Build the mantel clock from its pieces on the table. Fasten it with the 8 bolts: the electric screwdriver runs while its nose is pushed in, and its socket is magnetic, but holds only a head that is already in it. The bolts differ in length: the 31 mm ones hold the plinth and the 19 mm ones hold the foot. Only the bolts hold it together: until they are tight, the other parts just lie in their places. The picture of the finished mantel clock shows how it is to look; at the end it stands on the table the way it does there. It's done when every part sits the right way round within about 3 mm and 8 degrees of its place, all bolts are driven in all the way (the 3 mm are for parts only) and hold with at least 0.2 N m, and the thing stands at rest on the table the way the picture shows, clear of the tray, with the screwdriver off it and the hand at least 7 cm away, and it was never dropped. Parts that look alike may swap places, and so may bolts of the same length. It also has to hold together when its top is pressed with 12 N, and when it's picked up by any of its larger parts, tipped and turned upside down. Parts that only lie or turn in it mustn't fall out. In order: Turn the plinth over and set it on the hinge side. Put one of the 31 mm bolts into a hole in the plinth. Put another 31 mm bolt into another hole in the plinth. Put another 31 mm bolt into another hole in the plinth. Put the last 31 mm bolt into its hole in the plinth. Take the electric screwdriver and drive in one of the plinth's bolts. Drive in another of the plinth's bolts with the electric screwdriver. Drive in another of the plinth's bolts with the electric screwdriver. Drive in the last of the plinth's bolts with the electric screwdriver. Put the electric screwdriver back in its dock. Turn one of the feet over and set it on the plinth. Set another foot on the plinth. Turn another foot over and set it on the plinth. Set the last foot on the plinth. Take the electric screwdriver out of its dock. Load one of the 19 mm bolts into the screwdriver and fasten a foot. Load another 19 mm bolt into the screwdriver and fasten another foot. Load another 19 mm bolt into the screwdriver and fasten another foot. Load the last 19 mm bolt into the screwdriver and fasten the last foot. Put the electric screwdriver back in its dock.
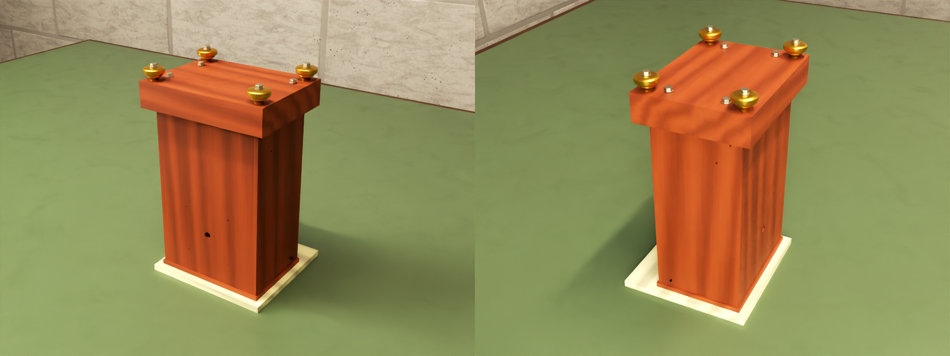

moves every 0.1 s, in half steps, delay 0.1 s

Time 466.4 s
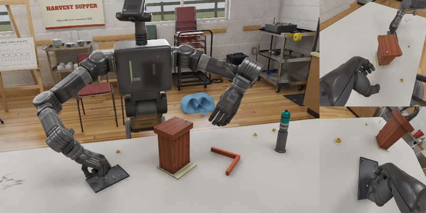C524 R433663448499600500599501517008t518530606i518564608m507543574r490540566l479539559e371607507 L551615476474581552550466579044t515482624i521424625m504424625r487423622l472421609e599596538

R500520513
R500518509
R500510504
R499502502
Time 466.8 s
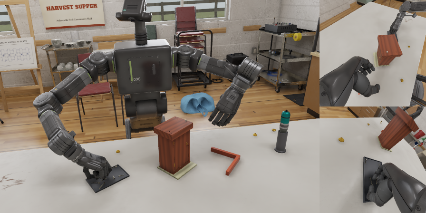C524 R432668451499600501598500517008t518530606i518564608m507543574r490540566l479539559e371609508 L551615476474581552550466579044t515482624i521424625m504424625r487423622l472421609e599596538

hold
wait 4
R500500500
hold
R501500503
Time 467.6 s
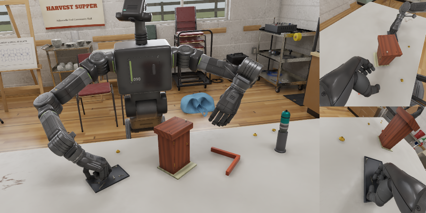C524 R432668451500600501598500517008t518530606i518564608m507543574r490540566l479539559e371609508 L551615476474581552550466579044t515482624i521424625m504424625r487423622l472421609e599596538

R501502503
R499502502i499500500
hold
R499502502
hold
R499504502t500503500i500499501
Rt500503499i500498500r500500499
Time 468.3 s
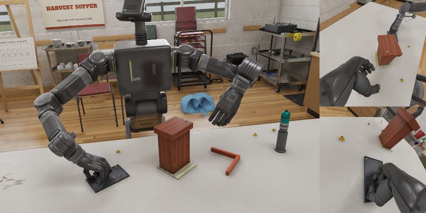C524 R433668451500600501598500518007t518531606i518563607m507543574r490540566l479539559e371609508 L551615476474581552551466579044t515482624i521424625m504424625r487423622l472421609e599596538

Rt500505499i500496499m500500497r500500497l500500498
Rt501505498i501495498l501500497
Rm500500497r500500497
Rt500503499i500497500m500500497r500500497l501501497
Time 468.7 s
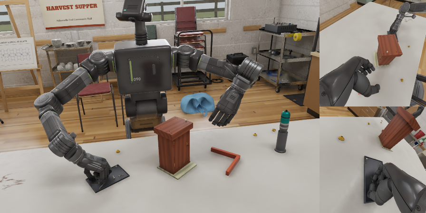C524 R433669451500600501598500518000t518536604i519558605m507543571r490540563l479539557e371609508 L551615476474581552550466579044t515482624i521424625m504424625r487423622l472421609e599596538

Rt500502499i500498500m500500497r500500497
R497502501t500502499i500498500m500500497r500500497l500500498
Rt500502500i500497500m500500497r500500497l500500498
Rt500502500m500500497l500500498
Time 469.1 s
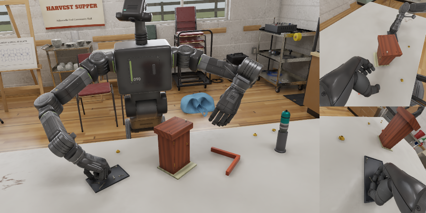C524 R433669451500600501598500518000t518539603i519556604m507543567r490540560l479540554e371609508 L551615476474581552551466579044t515482624i521424625m504424625r487423622l472421609e599596538

R498502504t500502500i500498501m500500497r500501497l500500498
Rt500503500i500498501m500500497l500501498
R498504504m500501498
Ri500498500r499501499
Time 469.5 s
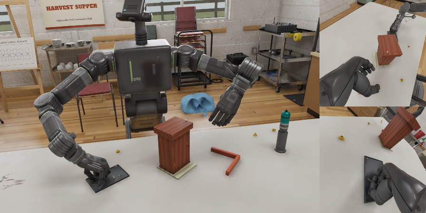C524 R433669451500600501598500517000t518540604i519554605m507544564r490541557l479541552e371609508 L551615476474581552550466579044t515482624i521424625m504424625r487423622l472421609e599596538

Rt500503499i500497500m500502499l500501499
Rr500501499
Rr500501499
hold
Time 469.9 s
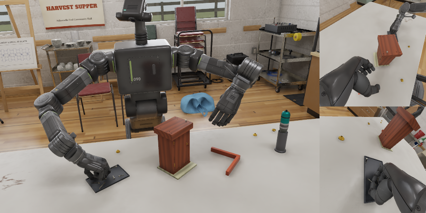C524 R433669451500600501598500517000t518540604i519554606m507545563r490542556l478542551e371609508 L551615476474581552550466579044t515482624i521424625m504424625r487423622l472421609e599596538

Rt500504499
hold
R496502503r500501500
R496500503
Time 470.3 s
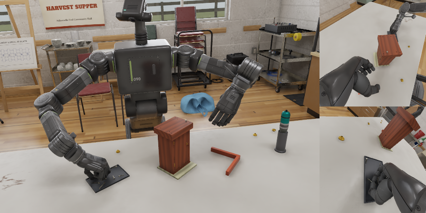C524 R433669451500600501598500517000t518541604i519554606m507545563r490543556l478542551e371609508 L551615476474581552551466579044t515482624i521424625m504424625r487423622l472421609e599596538

R497492501i501496499
R499482502i501495498
R500478500498500499500t500504498
R499484502i501495497
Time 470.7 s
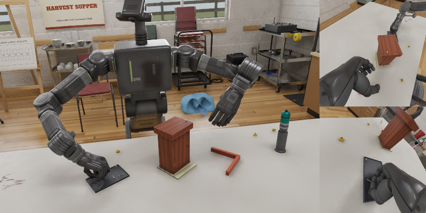C524 R432666451500600501598500518000t518541605i519554607m507545563r490543556l478542551e371608508 L551615476474581552551466579044t515482624i521424625m504424625r487423622l472421609e599596538

R499492502
hold
hold
hold
hold
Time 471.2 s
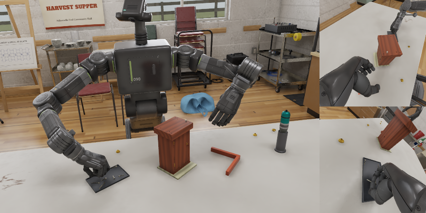C524 R432665451500600500598500518000t518541605i520554607m507545563r490543556l478542551e370608508 L551615476474581552550466579044t515482624i521424625m504424625r487423622l472421609e599596538

hold
hold
hold
Rt501504498
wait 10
R501494503
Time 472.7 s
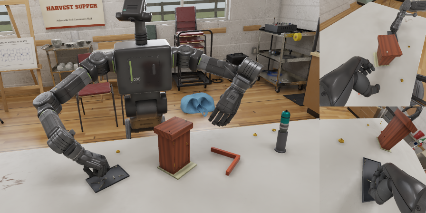C524 R432665451500600500598500518000t518541605i520554607m507545563r490543556l478542551e370608508 L551615476474581552550466579044t515482624i521424625m504424625r487423622l472421609e599596538

R501488503t501504499
R502476501496500498500
R505462503493498496500
R518442505488494494500i501494496
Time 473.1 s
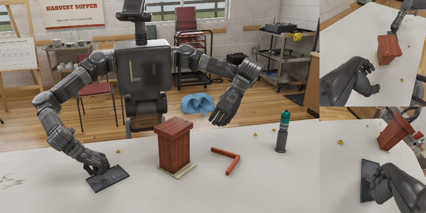C524 R433662451501600499598500518000t518541606i520554607m507545563r490543556l478542551e370607508 L551615476474581552551466579044t515482624i521424625m504424625r487423622l472421609e599596538

R533426506481490488500
R544422507476486485500
R547428508474486485500
R550436508472486484500e493490501
